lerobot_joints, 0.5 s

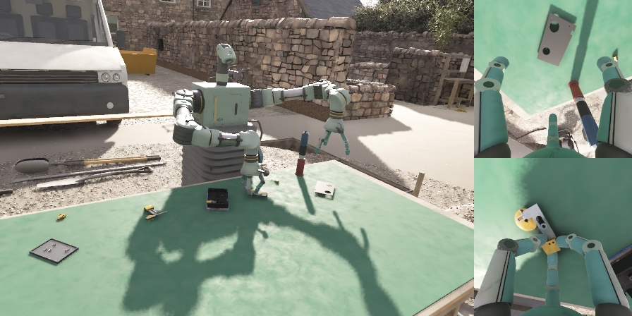R joints 82 25 -96 103 -130 94 -21, 482 -60 17, 7 7 -100, -29 -95 -9, 20, tips 0 -20 145, 12 7 143, -17 9 145. L joints 112 48 -108 85 -110 109 -89, 539 330 199, -1 0 -100, 0 -100 0, 142, tips 0 82 147, 71 -41 147, -71 -41 147. Torso joints 278. Base. Camera 1523 -789 650, -80 49 -35, 50 86 7
{"right_j1.pos": 82.2, "right_j2.pos": 24.8, "right_j3.pos": -95.6, "right_j4.pos": 103.1, "right_j5.pos": -130.3, "right_j6.pos": 93.6, "right_j7.pos": -21.3, "right_grip.pos": 14, "right_thumb_x.pos": 0.0, "right_thumb_y.pos": -20.2, "right_thumb_z.pos": 144.9, "right_index_x.pos": 12.5, "right_index_y.pos": 6.8, "right_index_z.pos": 143.4, "right_middle_x.pos": -17.4, "right_middle_y.pos": 9.0, "right_middle_z.pos": 144.8, "left_j1.pos": 111.9, "left_j2.pos": 47.6, "left_j3.pos": -108.2, "left_j4.pos": 85.4, "left_j5.pos": -110.3, "left_j6.pos": 108.6, "left_j7.pos": -89.4, "left_grip.pos": 100, "left_thumb_x.pos": 0.0, "left_thumb_y.pos": 82.0, "left_thumb_z.pos": 146.6, "left_index_x.pos": 71.1, "left_index_y.pos": -41.0, "left_index_z.pos": 146.5, "left_middle_x.pos": -71.1, "left_middle_y.pos": -41.0, "left_middle_z.pos": 146.5, "t1.pos": 277.9, "forward.pos": 0.0, "left.pos": 0.0, "turn_left.pos": 0.0}

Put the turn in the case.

{"right_j1.pos": 84.0, "right_j2.pos": 25.0, "right_j3.pos": -95.0, "right_j4.pos": 104.1, "right_j5.pos": -129.1, "right_j6.pos": 95.0, "right_j7.pos": -21.4, "right_grip.pos": 4, "right_thumb_x.pos": -1.0, "right_thumb_y.pos": -1.9, "right_thumb_z.pos": 135.0, "right_index_x.pos": 4.5, "right_index_y.pos": -0.2, "right_index_z.pos": 138.4, "right_middle_x.pos": 1.8, "right_middle_y.pos": -10.5, "right_middle_z.pos": 129.8, "left_j1.pos": 111.9, "left_j2.pos": 47.6, "left_j3.pos": -108.2, "left_j4.pos": 85.5, "left_j5.pos": -110.4, "left_j6.pos": 108.7, "left_j7.pos": -89.3, "left_grip.pos": 100, "left_thumb_x.pos": 0.0, "left_thumb_y.pos": 82.0, "left_thumb_z.pos": 146.6, "left_index_x.pos": 71.1, "left_index_y.pos": -41.0, "left_index_z.pos": 146.5, "left_middle_x.pos": -71.1, "left_middle_y.pos": -41.0, "left_middle_z.pos": 146.5, "t1.pos": 277.9, "forward.pos": 0.0, "left.pos": 0.0, "turn_left.pos": 0.0}
